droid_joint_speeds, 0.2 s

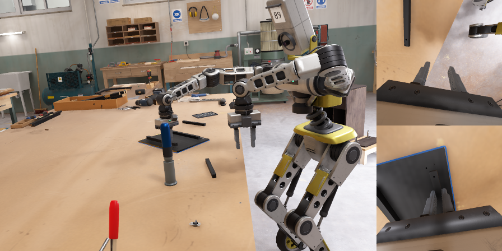R joints 94 29 -116 47 -70 75 -97, 596 -298 33, 0 0 -100, 93 36 0, 14. L joints 120 37 -125 97 -68 73 -58, 463 188 122, -1 1 -100, -95 31 1, 45. Torso joints 303. Base. Camera 1077 1181 521, -36 -90 -26, -92 39 -8

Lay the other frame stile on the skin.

[-0.04, 0.02, 0.00, 0.03, -0.01, -0.06, 0.01, 1.00, 0.00, 0.00, 0.00, 0.00, 0.00, 0.00, 0.00, 0.59, 0.000, 0.000, 0.000, 0.00]
